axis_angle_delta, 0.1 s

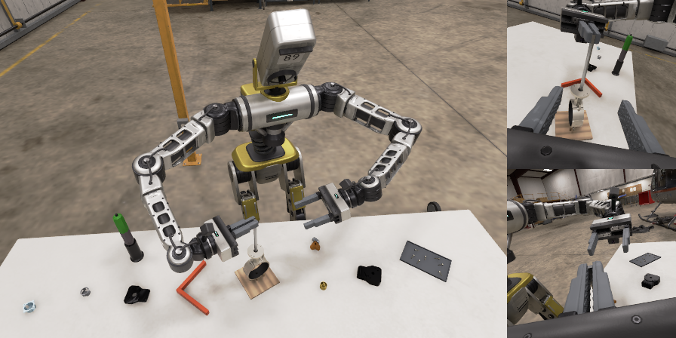R 449 -227 294, -20 98 0, 98 20 1, 5. L 448 -71 265, -9 -96 -27, -100 9 0, 70. Base. Camera 953 -376 944, -72 23 -65, 32 95 -3

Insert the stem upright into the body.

right position: 0.0 0.0 -0.4; gripper: 0.0
left position: 0.0 0.0 0.0
base: 0.0 0.0 0.0
